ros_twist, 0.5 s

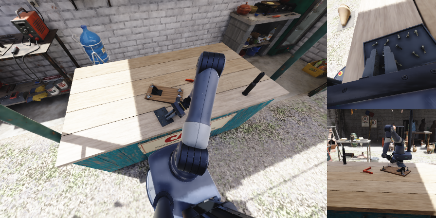R 381 -21 785, -11 88 -46, 99 13 0, 13. Base. Camera 9 130 1469, 54 -18 -82, -31 -95 0

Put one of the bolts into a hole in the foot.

twist: {linear: {x: -0.001, y: 0.004, z: -0.017}, angular: {x: 0.00, y: 0.00, z: 0.00}}
gripper: {position: 0.013}
cmd_vel: {linear: {x: 0.000, y: 0.000}, angular: {z: 0.000}}
